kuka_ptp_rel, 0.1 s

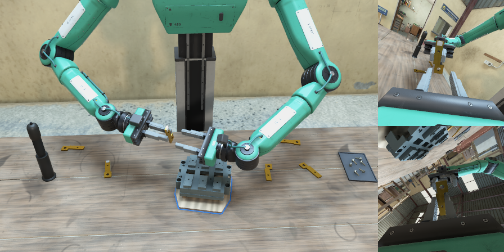R joints -1 46 -36 108 -37 27 -90, 454 -125 209, 42 91 -5, -84 40 35, 17. L joints 41 23 -77 75 -32 63 -91, 452 -74 186, -42 -91 0, -85 40 34, 42. Torso joints 798. Camera 1297 -93 864, -80 4 -60, 5 100 0

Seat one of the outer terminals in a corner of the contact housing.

R: PTP_REL {A1 0.08, A2 -0.09, A3 -0.14, A4 0.05, A5 -0.12, A6 -0.16, A7 0.04}
R: GRIP(0.1)
L: PTP_REL {A1 -0.01, A2 0.04, A3 0.00, A4 0.08, A5 -0.01, A6 -0.04, A7 0.00}
